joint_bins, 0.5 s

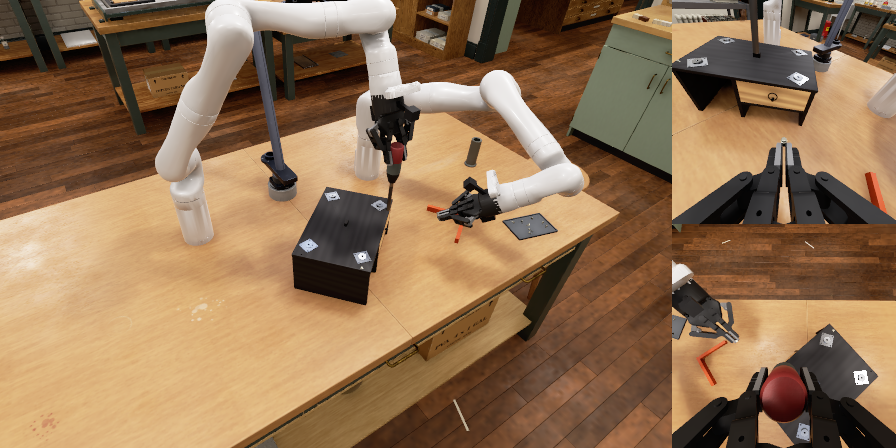R joints 39 31 -36 62 39 84 109, 446 101 373, 38 0 -92, 1 -100 0, 36. L joints -22 70 -41 51 -3 107 120, 525 254 165, -62 -56 -55, -72 68 12, 3. Camera 1112 -519 932, -62 42 -66, 54 84 2

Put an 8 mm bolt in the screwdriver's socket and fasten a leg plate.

128 128 128 128 128 128 128 77 144 146 108 143 101 119 130 7
